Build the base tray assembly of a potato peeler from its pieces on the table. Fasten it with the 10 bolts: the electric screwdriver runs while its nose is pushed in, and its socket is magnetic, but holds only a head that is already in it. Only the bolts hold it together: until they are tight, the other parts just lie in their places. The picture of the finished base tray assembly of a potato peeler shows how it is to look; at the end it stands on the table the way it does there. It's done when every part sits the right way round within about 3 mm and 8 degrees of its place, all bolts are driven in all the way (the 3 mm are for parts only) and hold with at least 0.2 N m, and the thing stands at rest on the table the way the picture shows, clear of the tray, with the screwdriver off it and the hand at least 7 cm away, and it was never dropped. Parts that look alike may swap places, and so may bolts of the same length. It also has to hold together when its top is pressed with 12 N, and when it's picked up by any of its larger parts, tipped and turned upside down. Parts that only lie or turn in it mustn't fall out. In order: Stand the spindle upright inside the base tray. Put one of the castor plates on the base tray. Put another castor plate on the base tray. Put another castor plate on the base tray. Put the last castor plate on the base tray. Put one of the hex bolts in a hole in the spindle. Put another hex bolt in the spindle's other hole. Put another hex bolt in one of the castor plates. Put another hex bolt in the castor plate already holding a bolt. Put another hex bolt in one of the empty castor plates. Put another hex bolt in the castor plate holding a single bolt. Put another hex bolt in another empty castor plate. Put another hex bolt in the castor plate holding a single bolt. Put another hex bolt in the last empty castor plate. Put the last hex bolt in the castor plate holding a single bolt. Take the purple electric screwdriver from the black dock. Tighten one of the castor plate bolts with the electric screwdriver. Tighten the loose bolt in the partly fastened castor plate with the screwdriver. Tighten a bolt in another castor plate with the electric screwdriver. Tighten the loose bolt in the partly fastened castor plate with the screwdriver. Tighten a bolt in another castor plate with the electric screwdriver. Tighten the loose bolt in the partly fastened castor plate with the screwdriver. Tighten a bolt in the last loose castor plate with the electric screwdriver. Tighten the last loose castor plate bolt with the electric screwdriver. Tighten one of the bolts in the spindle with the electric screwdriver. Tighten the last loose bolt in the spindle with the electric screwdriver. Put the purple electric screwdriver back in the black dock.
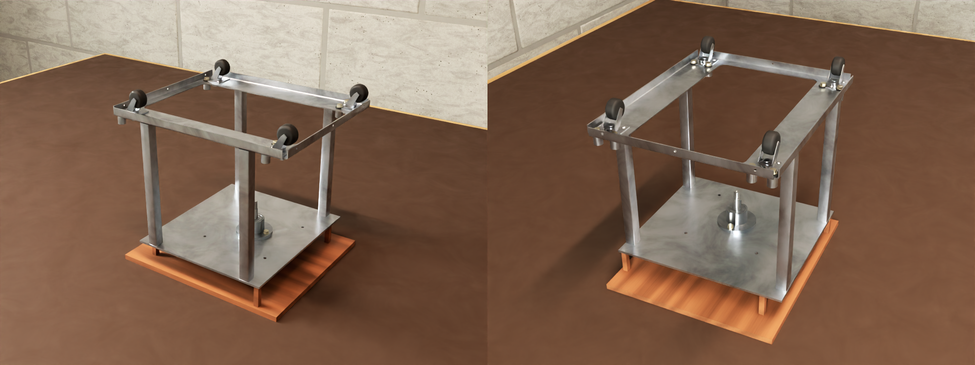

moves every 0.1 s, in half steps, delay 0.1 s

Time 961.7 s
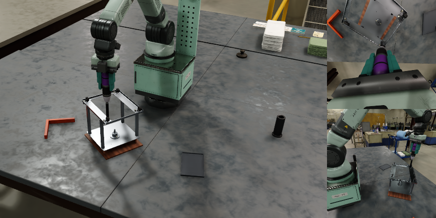C532 R452676567500600500598500481033e480590639

hold
hold
R502508499
R502510499
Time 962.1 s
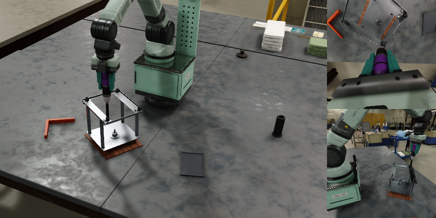C532 R452676567500600500598500481033e480590639

hold
hold
hold
R500508500
